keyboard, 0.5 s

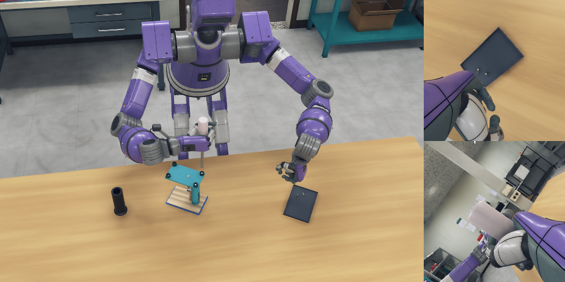R 29 1025 1065, 53 -4 85, 85 -2 -53, 0, tips 35 63 103, 20 37 69, 6 36 69, -9 32 63. L 285 1272 1060, -61 67 42, -66 -72 18, 2, tips 18 -34 107, 18 -60 108, 6 -44 74, -10 -40 66. Base. Camera 1362, 2 72 69, 100 -3 0

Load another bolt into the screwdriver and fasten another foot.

L> d50 f20 s4 k5 q14 l21 x1
